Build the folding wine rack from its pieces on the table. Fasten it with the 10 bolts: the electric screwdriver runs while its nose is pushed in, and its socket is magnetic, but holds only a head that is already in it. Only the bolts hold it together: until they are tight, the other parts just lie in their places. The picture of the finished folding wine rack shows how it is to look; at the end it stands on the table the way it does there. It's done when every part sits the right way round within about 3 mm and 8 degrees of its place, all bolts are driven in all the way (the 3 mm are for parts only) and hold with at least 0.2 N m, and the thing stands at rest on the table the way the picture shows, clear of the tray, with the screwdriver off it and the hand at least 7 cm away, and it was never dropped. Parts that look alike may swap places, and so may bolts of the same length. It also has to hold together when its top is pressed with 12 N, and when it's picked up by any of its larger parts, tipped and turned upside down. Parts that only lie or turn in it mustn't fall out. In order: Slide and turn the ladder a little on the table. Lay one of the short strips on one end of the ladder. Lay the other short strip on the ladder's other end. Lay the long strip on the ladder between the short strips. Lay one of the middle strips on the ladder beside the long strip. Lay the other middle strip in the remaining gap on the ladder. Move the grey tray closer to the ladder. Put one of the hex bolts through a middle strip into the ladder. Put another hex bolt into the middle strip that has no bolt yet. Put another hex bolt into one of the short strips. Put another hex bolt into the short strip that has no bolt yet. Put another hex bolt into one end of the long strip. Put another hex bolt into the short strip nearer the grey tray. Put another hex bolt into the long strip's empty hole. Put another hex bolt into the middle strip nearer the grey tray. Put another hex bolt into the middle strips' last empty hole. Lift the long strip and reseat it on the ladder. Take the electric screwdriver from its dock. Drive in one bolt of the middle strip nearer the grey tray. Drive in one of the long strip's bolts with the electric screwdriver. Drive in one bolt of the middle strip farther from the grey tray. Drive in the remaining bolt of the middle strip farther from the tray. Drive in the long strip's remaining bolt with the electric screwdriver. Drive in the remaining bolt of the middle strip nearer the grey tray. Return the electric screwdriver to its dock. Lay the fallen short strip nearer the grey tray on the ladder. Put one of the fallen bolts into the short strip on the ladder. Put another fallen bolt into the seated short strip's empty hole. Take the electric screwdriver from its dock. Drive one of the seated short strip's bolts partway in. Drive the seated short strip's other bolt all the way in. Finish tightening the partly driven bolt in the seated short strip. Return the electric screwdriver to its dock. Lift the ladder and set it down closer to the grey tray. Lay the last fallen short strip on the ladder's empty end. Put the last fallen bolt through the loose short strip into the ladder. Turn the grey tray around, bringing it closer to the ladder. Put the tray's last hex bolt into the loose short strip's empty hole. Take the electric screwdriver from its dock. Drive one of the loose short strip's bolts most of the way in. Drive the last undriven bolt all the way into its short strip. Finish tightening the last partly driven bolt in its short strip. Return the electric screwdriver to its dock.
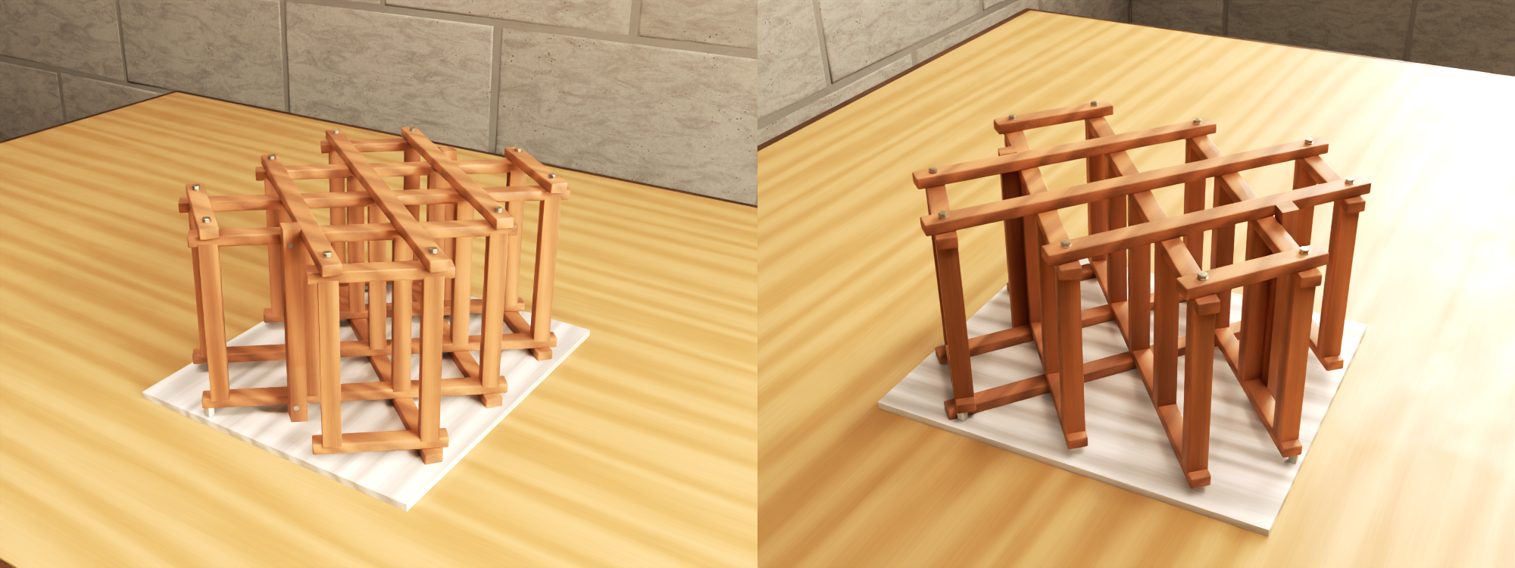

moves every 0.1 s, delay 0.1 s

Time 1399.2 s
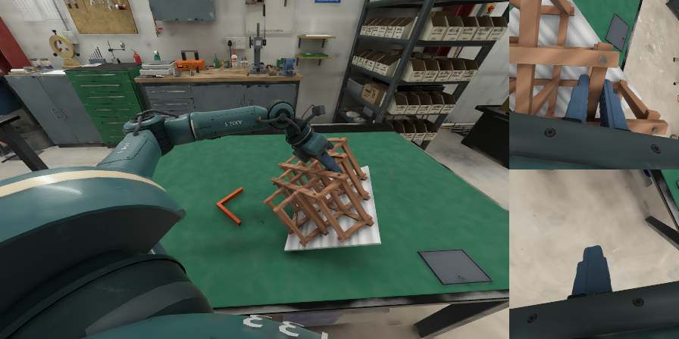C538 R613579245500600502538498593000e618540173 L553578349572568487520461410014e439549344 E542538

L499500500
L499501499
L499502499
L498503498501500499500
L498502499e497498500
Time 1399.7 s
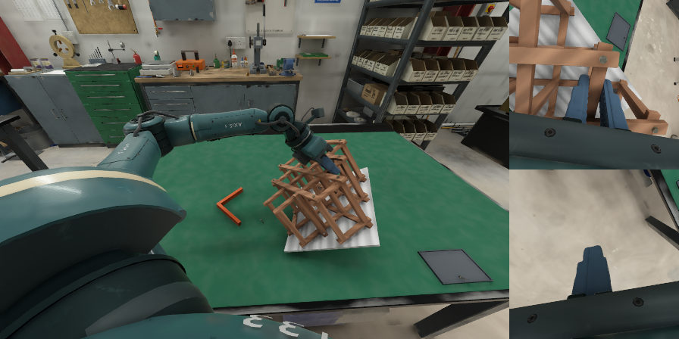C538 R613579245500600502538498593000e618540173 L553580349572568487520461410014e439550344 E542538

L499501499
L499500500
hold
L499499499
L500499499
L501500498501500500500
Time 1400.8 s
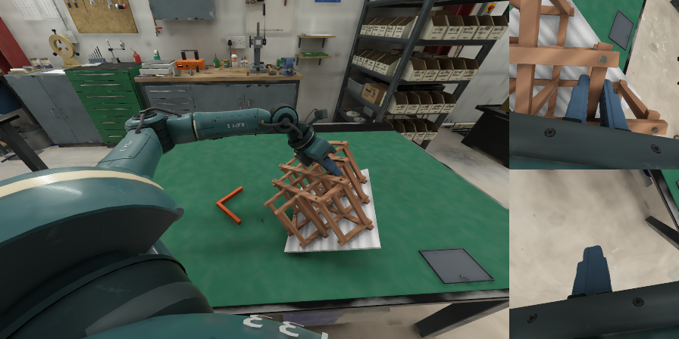C538 R613577245500600502538498593000e618539173 L554581348571569488521463410014e441548345 E542538

L507503497502500504500
L508503496502500504500
L508503496503500504500
L509504495503500504500
L510505495503500505500
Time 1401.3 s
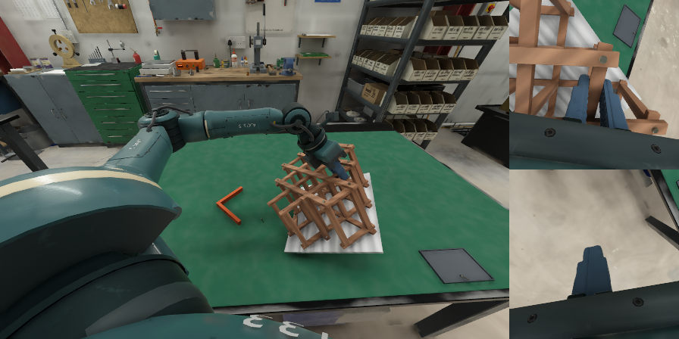C538 R613577245500600502538498593000e618539173 L558582346566575490524467409014e448548346 E542538

L511505495503500505500
L511506495503500506500
L511507495503500506500
L511507494503500506500
L511508494503500506500
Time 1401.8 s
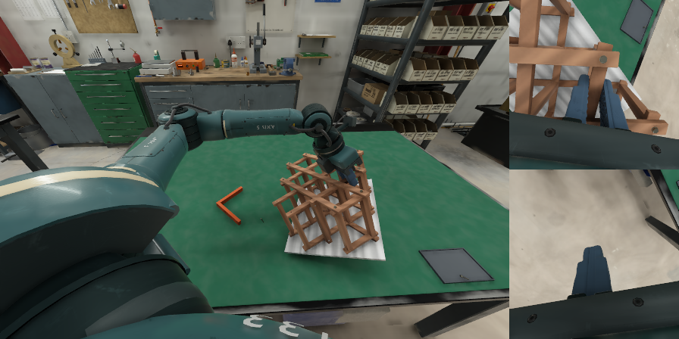C538 R613577245500600502538498593000e618539173 L565586344558581493527473407014e458547347 E542538

L511508494503500506500
L511509495503500506500
L511509495503500507500
L511510495503500507500
L510510496503500506500
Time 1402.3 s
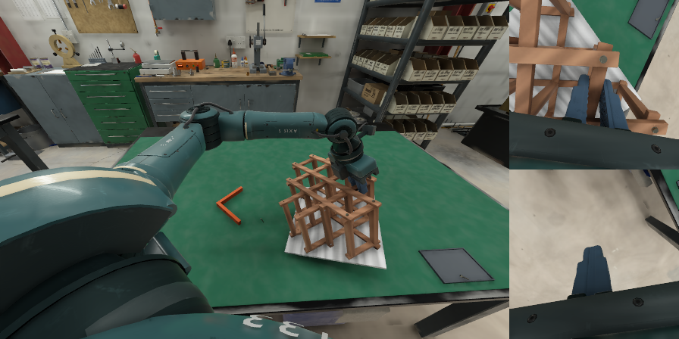C538 R613577245500600502538498593000e618539173 L571590341548588497529481406014e470546346 E542538

L510510496503500506500
L510510496503500506500
L509510496503500506500
L508510496503499506500
L507509497503499506500
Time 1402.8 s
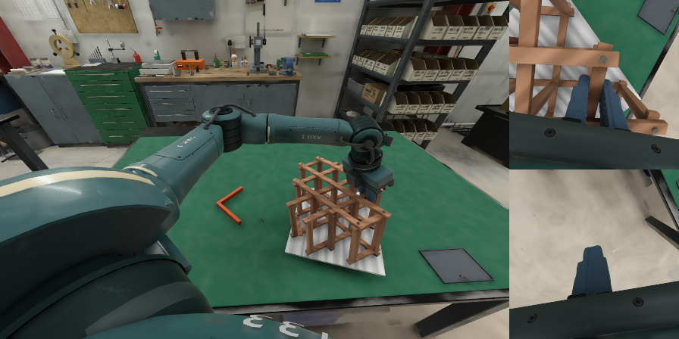C538 R613577245500600502538498593000e618539173 L577596339537593501531489406014e482545343 E542538

L506509497503500505500
L506508497502500505500
L506508498502500505500
L505507498502499505500
L504506498502499504500
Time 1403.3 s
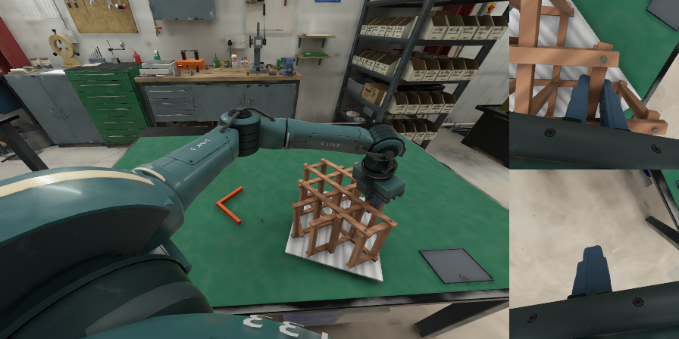C538 R613577245500600502538498593000e618539173 L581601337528596505532495405014e491546340 E542538

L503506499502499503500
L503505499502500503500
L502505499502500503500
L501503499
L501502499501499502500
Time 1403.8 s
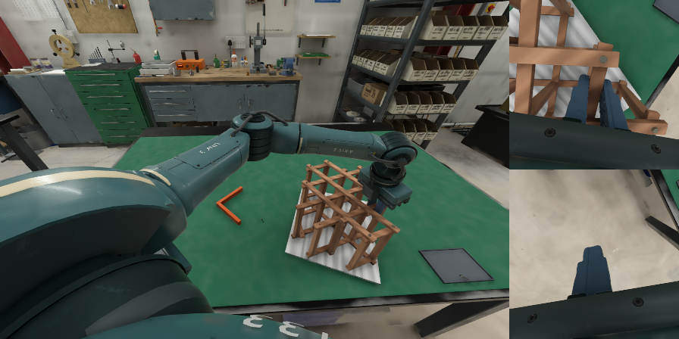C538 R613577245500600502538498593000e618539173 L584604336522597507532500405014e497546337 E542538

L500502500
L500501500
hold
hold
hold
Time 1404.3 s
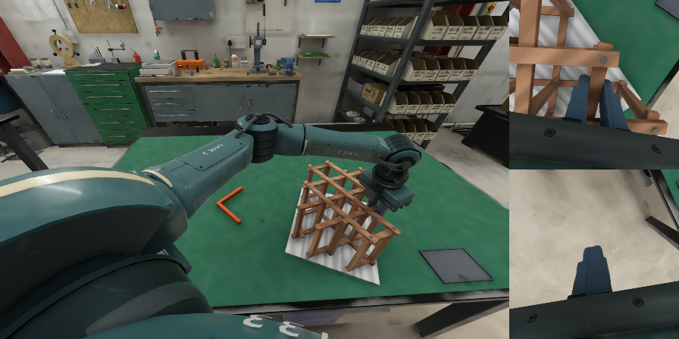C538 R613577245500600502538498593000e618539173 L585605336520598508532501405014e499546336 E542538

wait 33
L499499500501500500500
hold
hold
hold
hold
hold
hold
hold
L499500500
hold
L499501501
hold
hold
L499497500
hold
hold
hold
hold
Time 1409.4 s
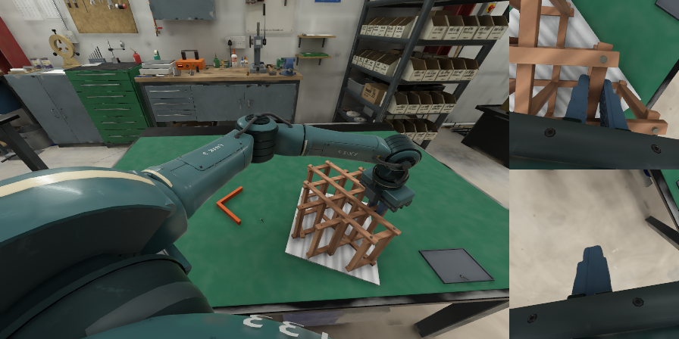C538 R613577245500600502538498593000e618539173 L585606336520598508532501405014e499547336 E542538

hold
hold
hold
L499501501500499501522
hold
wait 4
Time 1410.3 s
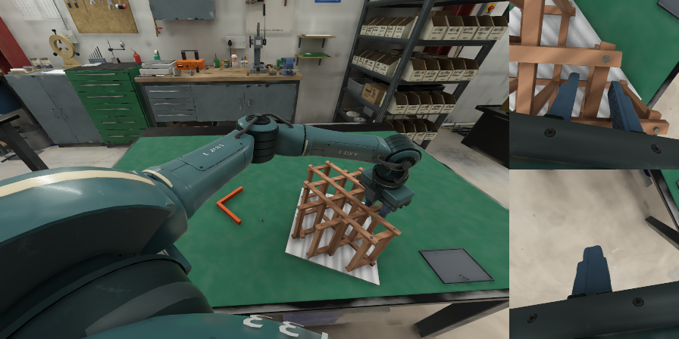C538 R613577245500600502538498593000e618539173 L584606336519598508533501405036e499547336 E542538

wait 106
L500498500
L499495499
L497488499
L495480498
L494474498
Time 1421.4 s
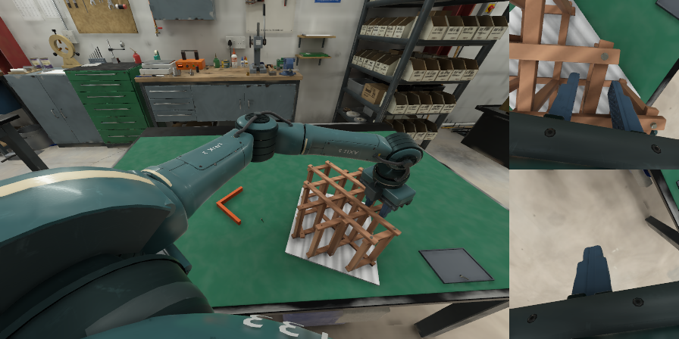C538 R613577245500600502538498593000e618539173 L584603336519598508532501405036e498545336 E542538

L495471498
L497475499
L498483499
L498491500
L499496500
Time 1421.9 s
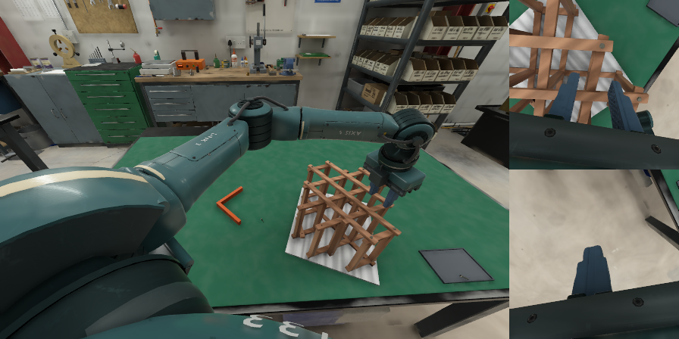C538 R613577245500600502538498593000e618539173 L582591335519598508533501405036e496539338 E542538

L500499500
hold
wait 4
B500499501
B502495504
B504490508
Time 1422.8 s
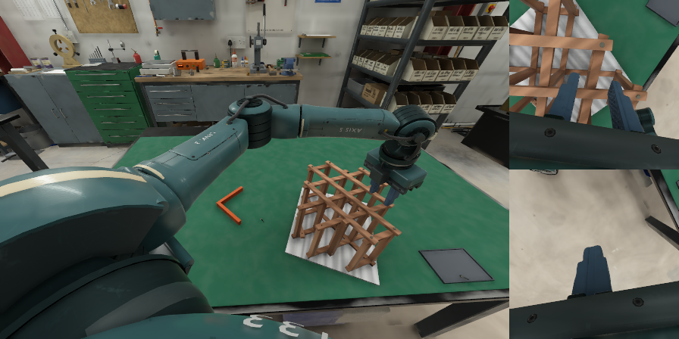C538 R614577245500600502538498593000e618539173 L582590335519598508533501405036e496539338 E542538

B507484513
B509478517
B511473521
B512470524
B514467527
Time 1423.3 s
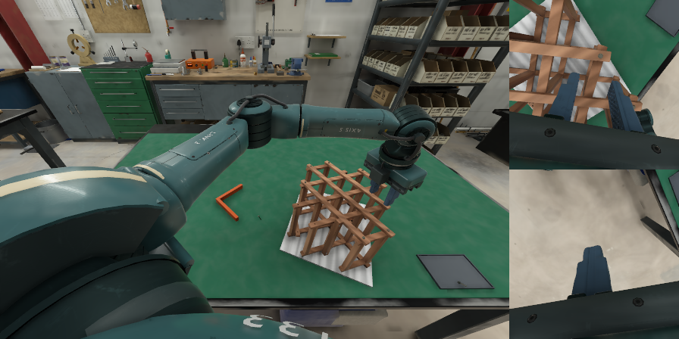C538 R614577245500600502538498593000e616539173 L582590335519598508533501405036e496539338 E542538

B515465528
B515464529
B515464529
B515465528
B514467527
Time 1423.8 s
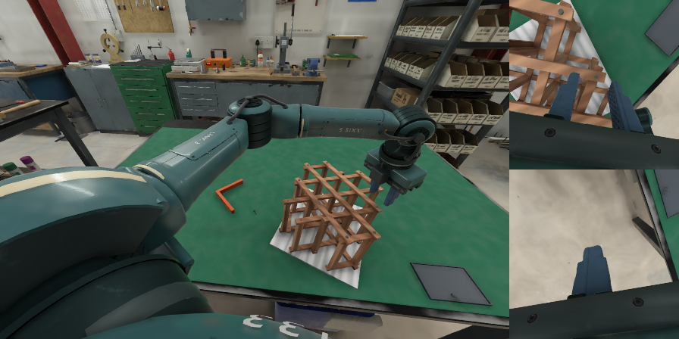C538 R613577245500600502538498593000e616539173 L582590335519598508533501405036e495539338 E542538

B512470524
B511474521
B509478518
B507483514
B504489509
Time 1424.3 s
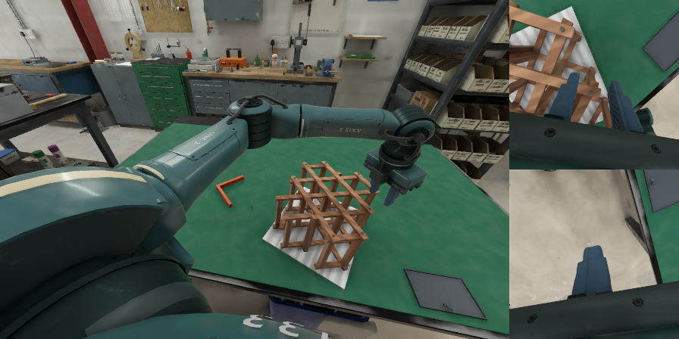C538 R613577245500600502538498593000e617539173 L581590335519598508533501405036e496539338 E542538

B502495504
hold
hold
hold
hold
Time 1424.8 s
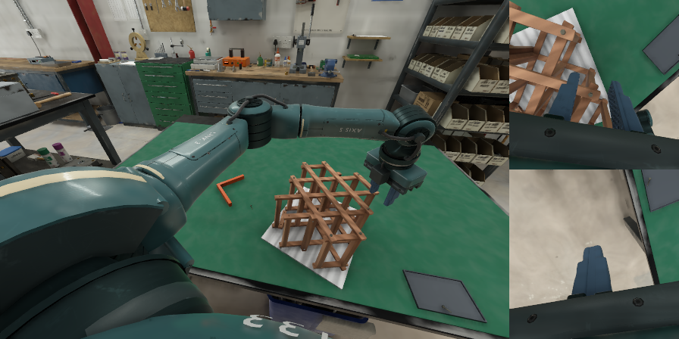C538 R613577245500600502538498593000e618539173 L582590335519598508533501405036e496539338 E542538

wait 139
L500500500500500500540
L497498501499498499540
L493496503499494498540
L486491508497487497540
L480486511496482495500
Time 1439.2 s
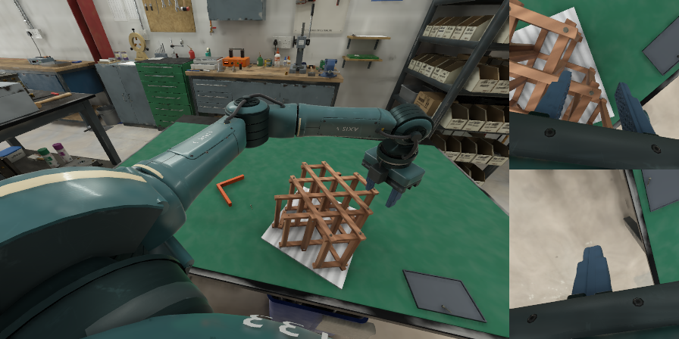C538 R613577245500600502538498593000e618539173 L581589335520598508535500406054e494539339 E542538

L474483514494477493500
L471483515493474493500
L470486516492473493500
L469490517491474493500
L468495517491474493500
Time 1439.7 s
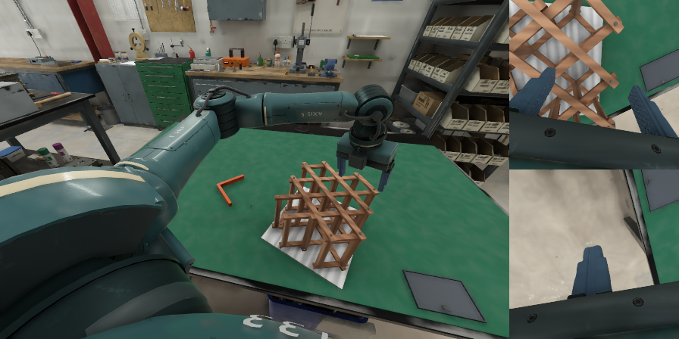C538 R614577245500600502538498593000e618539173 L567581343529596507570484431089e477537345 E542538

L466498518490474493500
L465499518490474493500
L465500518489474493500
L466500517489475493500
L466500517489475493500
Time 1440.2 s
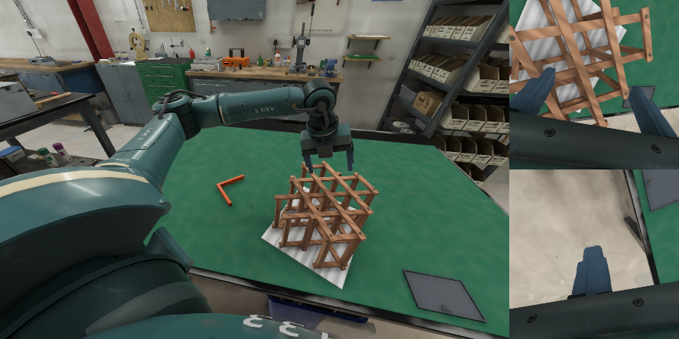C538 R614577245500600502538498593000e618539173 L549580352538592506590464475089e454540347 E542538

L465500518488475493500
L465500519487475493500
L466500518487476493500
L466501518487476493500
L470506516486476493500
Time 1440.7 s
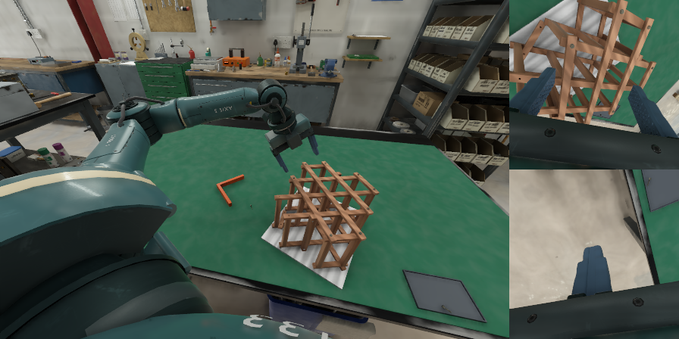C538 R614577245500600502538498593000e618539173 L532579361547588506586453521089e433543343 E542538

L474512514486476493500
L479522511485477493500
L483530508485477493500
L485534507484477493500
L486535507484477493500
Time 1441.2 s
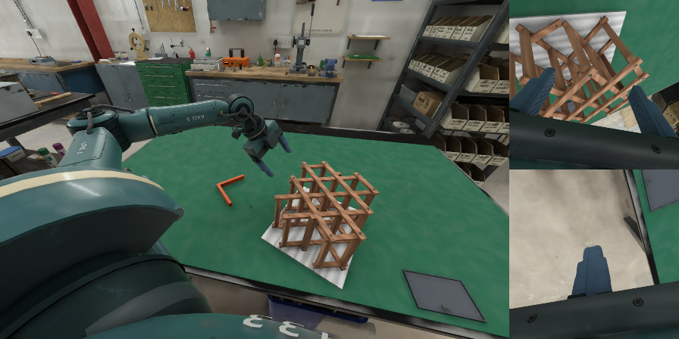C538 R614577245500600502538498593000e618539173 L518588369557582506556457570089e419544336 E542538

L487535507483478493500
L487536508483478494500
L486536508482478494500
L487535507482479493500
L489534505484481493500
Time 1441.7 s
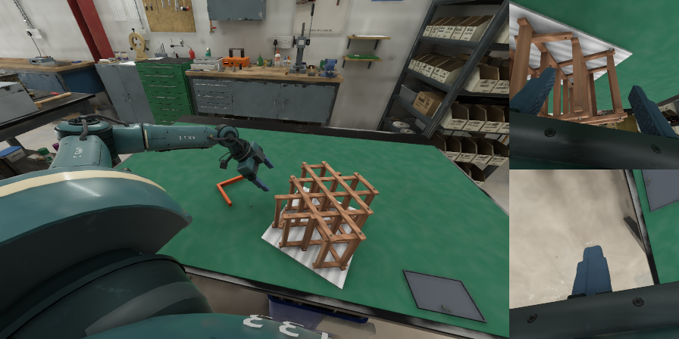C538 R614577245500600502538498593000e618539173 L512605372563577505521476595089e414547333 E542538

L493533502486483495500e503504501
L500529498491490497500
L506525495
L509522492
L509518492
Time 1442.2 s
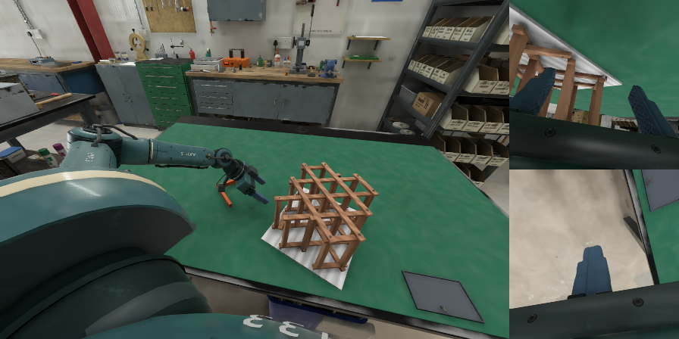C538 R614578245500600502538498593000e618540173 L509624373569572505493500600089e416552334 E542538

L506512494
L504507497
L502503499
hold
hold
